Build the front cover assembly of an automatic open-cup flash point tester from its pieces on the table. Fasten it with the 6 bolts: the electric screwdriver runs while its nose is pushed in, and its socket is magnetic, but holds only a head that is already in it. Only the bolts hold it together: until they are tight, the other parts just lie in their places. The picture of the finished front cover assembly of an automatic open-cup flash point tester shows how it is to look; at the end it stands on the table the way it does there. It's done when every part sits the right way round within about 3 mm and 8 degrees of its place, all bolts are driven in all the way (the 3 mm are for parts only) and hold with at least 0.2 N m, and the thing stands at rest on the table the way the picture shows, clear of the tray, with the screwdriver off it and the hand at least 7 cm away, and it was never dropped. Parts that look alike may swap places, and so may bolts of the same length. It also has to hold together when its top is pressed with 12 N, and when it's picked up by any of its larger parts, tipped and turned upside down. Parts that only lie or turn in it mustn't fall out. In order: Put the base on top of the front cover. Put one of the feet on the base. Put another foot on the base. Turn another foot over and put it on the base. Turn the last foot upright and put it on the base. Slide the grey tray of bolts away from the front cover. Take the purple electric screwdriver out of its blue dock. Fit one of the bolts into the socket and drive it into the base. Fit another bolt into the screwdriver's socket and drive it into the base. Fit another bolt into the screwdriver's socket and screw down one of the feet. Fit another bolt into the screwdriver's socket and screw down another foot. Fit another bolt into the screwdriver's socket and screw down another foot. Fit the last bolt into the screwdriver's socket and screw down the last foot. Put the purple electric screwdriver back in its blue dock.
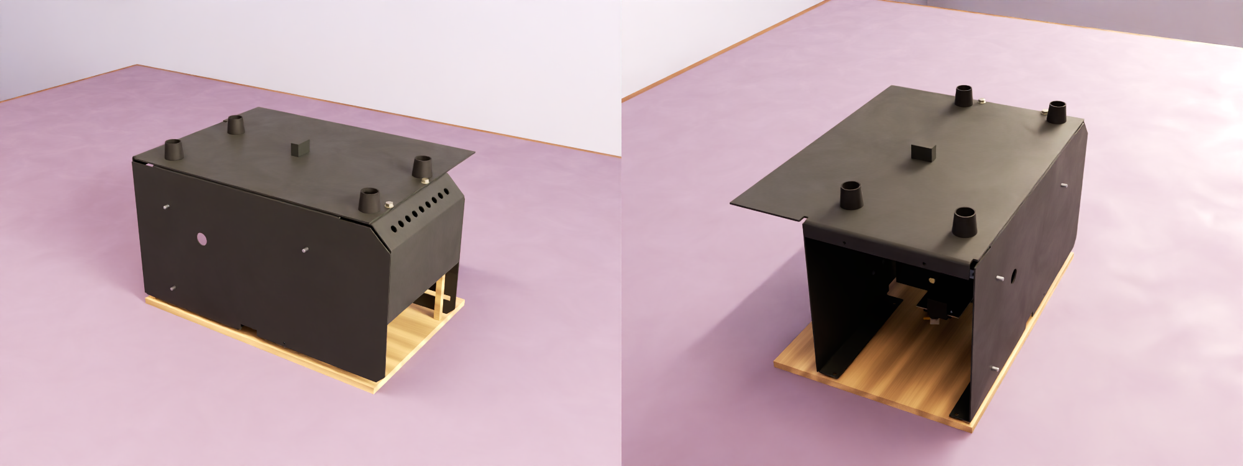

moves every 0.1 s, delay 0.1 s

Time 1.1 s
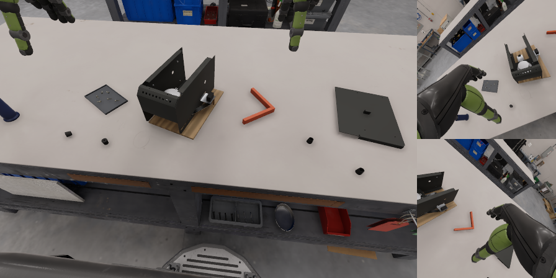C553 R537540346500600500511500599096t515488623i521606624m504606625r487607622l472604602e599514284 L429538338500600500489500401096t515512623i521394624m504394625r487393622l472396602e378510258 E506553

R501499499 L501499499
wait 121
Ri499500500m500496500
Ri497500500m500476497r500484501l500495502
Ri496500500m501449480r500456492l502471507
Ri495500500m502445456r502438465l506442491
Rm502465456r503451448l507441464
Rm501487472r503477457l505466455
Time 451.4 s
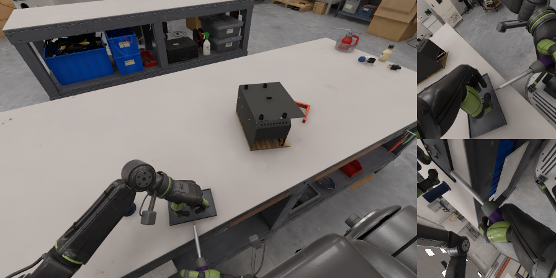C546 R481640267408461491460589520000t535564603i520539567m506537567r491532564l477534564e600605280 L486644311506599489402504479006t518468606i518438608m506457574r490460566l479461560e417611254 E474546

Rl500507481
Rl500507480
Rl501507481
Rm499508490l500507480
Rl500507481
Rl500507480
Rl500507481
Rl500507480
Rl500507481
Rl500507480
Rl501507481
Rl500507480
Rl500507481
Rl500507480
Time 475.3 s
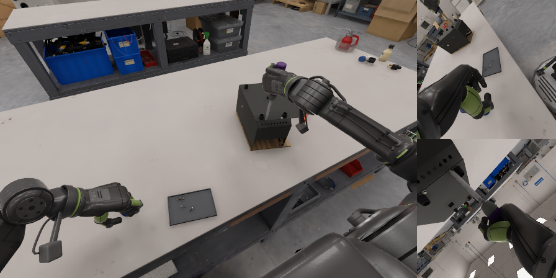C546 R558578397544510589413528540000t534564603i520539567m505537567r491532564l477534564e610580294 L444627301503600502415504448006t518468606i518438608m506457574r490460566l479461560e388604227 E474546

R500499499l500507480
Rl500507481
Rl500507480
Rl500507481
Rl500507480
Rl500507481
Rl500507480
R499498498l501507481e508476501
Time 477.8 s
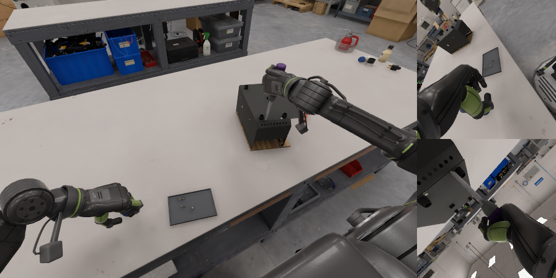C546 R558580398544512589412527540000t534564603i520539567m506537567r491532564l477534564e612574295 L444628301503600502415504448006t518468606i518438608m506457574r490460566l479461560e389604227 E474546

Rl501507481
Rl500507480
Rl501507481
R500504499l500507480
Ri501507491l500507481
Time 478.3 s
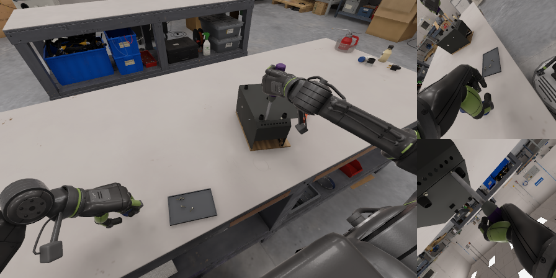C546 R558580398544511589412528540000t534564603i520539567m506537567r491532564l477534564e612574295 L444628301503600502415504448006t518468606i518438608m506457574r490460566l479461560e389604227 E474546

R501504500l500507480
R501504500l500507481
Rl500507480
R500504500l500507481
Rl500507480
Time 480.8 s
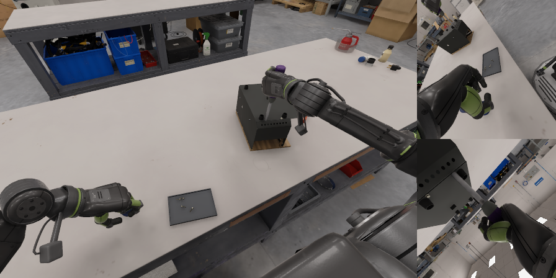C546 R558581398544511589412527540000t534564603i520539567m506537567r491532564l477534564e612576295 L444628301503600502415504448006t518468606i518438608m506457574r490460566l479461560e389604227 E474546

Rl501507481
Rl500506480
Rl501507481
Rl500507480
Rl501507481e504487501
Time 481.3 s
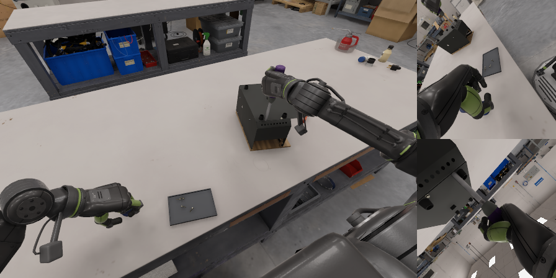C546 R558581398544512589412528540000t534564603i520539567m505537567r491532564l477534564e612575295 L444628301503600502415504448006t518468606i518438608m506457574r490460566l479461560e389604227 E474546

Rl500507480
Rr499510486l500507481
Rl500507480
Rl500507481
Rm500508489l500507480
Rl500507481
Rl500507480
Rl501507481
Rl500507480
Rl501507481
Rl500507480
Rl500507481
Rl500507480
Rl500507481
Rl500507480
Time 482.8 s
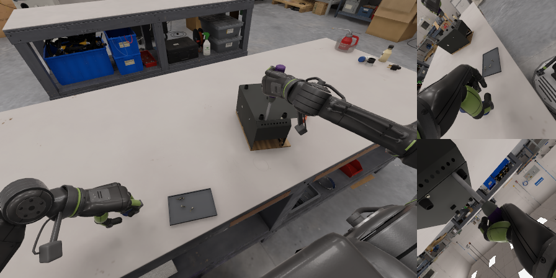C546 R558581398544512589412527540000t534564603i520539567m505537567r491532564l477534564e613571296 L444627301503600502415504448006t518468606i518438608m506457574r490460566l479461560e389604227 E474546

Rl500507481
Rl500507480
Rl501507481
Ri501507490l500507480
Rl501507481
Rl500507480
Rm500509490l500507481
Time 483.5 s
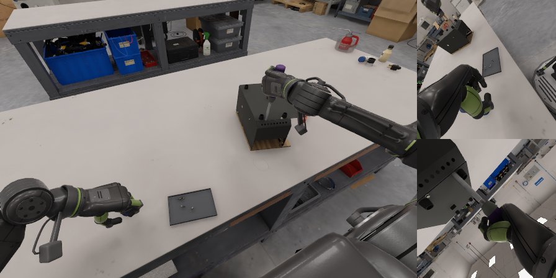C546 R558581398544511589412527540000t534564603i520539567m505537567r491532564l477534564e613571296 L444627301503600502415504448006t518468606i518438608m506457574r490460566l479461560e389604227 E474546

Rl500507480
Rl500507481
Rl500507480
Rl500507481
Rl500507480
Rl501507481
Rr498510487l500507480
Rl501507481
Rl500507480
Rl500507481
Rl500507480
Rl500507481
Rl500507480
Rl500507481
Rl500507480
Rr499511487l501507481
Ri500508491l500507480
Rl501507481
Rl500507480
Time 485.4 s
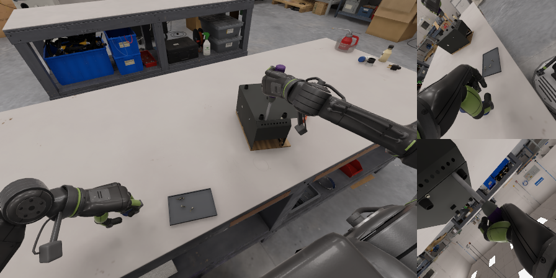C546 R558581398544512589412527540000t534564603i520539567m506537567r491532564l477534564e613571296 L444627301503600502415504448006t518468606i518438608m506457574r490460566l479461560e389604227 E474546

Rl500507481
Rl500507480
Rm499508490l500507481
Rl500507480
Rl500507481
Ri501507491l500507480
Rl501507481
Rl500507480
Rl501507481
Rl500507480
Rl501507481
Rl500507480
Rl500507481
Rl500507480
Rl500507481
Rl500507480
Rm500509490l500507481
Rl500507480
Rl501507481
Rl500507480
Rl501507481
Rl500507480
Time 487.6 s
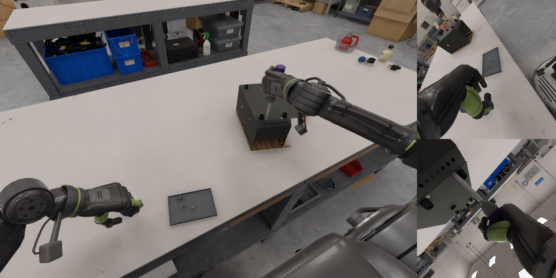C546 R558581398544512589412527540000t534564603i520539567m505537567r491532564l477534564e613571296 L444627301503600502415504448006t518468606i518438608m506457574r490460566l479461560e389604227 E474546

Ri501507490l500507481
Rl500507480
Rl500507481
Rl500507480
Rl500507481
Rl500507480
Rl501507481
Rl500507480
Rl501507481
Rl500507480
Rl500507481
Rl500507480
Rl500507481
Rl500507480
Rl500507481
Rl500507480
Rl500507481
Rl500507480
Rl501507481
Rl500507480
Ri500508491l501507481
Rl500507480
Rl500507481
Rl500507480
R500502499l500507481
R499498497l500507480
R499492497l500507481
R499485497t500501499m500508489l500507480
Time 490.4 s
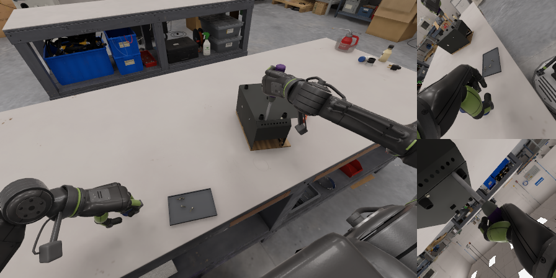C546 R558580397544511589413528540000t534564603i520539567m505537567r491532564l477534564e613570295 L444627301503600502415504448006t518468606i518438608m506457574r490460566l479461560e389604227 E474546

R496477495503500499500i501507490l501507481
R492473490504499498500l500507480
R485479482508499497500l500507481
R477491472513499495500l500507480
R472498467516499494500l500507481
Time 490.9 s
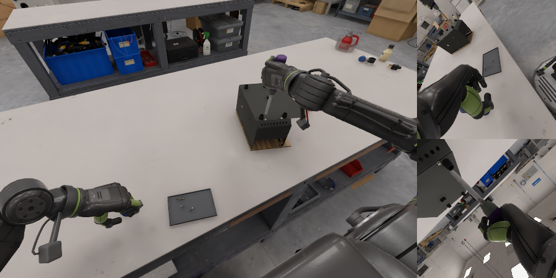C546 R553570392544500590413527542000t535564603i520539567m506537567r491532564l477534564e612572295 L444627301503600502415504448006t518468606i518438608m506457574r490460566l479461560e388604227 E474546

R471499467517499494500l500507480
R471498468518499494500l500507481
R470498467518499494500l500507480
R471500467518499494500l500507481
R472502467518498494500l500507480
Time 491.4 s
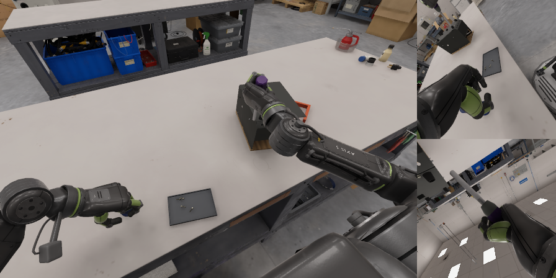C546 R538569376540470586415523548000t535564603i520539567m506537567r491532564l477534564e606590292 L444627301503600502415504448006t518468606i518438608m506457574r490460566l479461560e389604227 E474546

R473505467518498494500l500507481
R473507467518499493500l500507480
R474509467518499493500m499509490l500507481e485524481
R475512466517497493500l500507480
R477515467514494492500l500507481 L502500500500498500500t500502500i500499500
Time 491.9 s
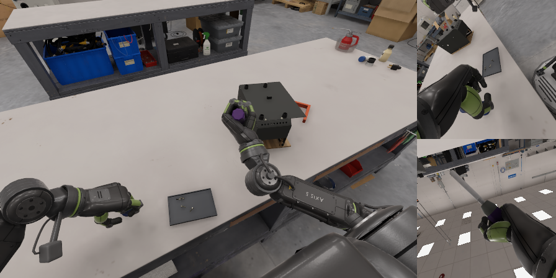C546 R523572358532438572416516552000t535564603i520539567m506537567r491532564l477534564e596609282 L444628301503600502415504448006t518468606i518438608m506457574r490460566l479461560e389604227 E474546

R480517468510491489500l500507480 L506502501500494500500
R482518468508489487500l500507481 L510503502500490500500i500499500
R483520467508489487500l500507480 L513505503500486500500
R483523467508488487500l500507481 L515506504500483500500
R484525468507488487500l500507480 L515507504500482500500
